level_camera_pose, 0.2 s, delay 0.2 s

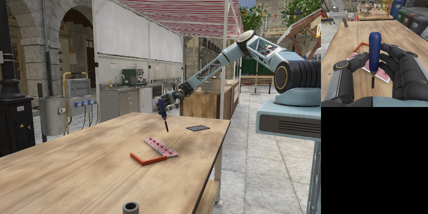R 17 210 1226, -56 36 -75, -80 0 60, 25, tips 0 -25 176, 30 23 178, 0 23 178, -30 23 177. Base. Camera 1177, 0 16 99, 100 0 0
R504553556444536425420500560025t500500500i500500500m500500500r500500500 B500500500

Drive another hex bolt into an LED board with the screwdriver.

R503552552456512411410501544010t500524490i500487495m500489497r500486495
